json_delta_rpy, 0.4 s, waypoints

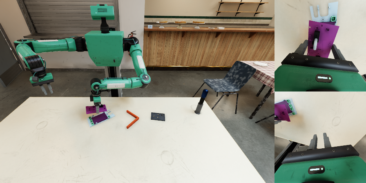R 611 -301 1033, 0 1 -100, 53 -85 -1, 22. L 568 -23 856, 6 -12 -99, 93 36 2, 85. Base. Camera 1297 273 1510, -83 2 -56, 1 100 1

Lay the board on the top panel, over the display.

{"right": {"position": {"x": 0.1, "y": -0.5, "z": -0.6}, "rotation": {"roll": -0.2, "pitch": -0.3, "yaw": 0.0}}, "left": {"position": {"x": 11.4, "y": 9.8, "z": -32.7}, "rotation": {"roll": 6.0, "pitch": 3.1, "yaw": 11.8}, "grip": 0.68}, "base": {"forward": -0.1, "left": 0.2, "turn_left": 0.0}}
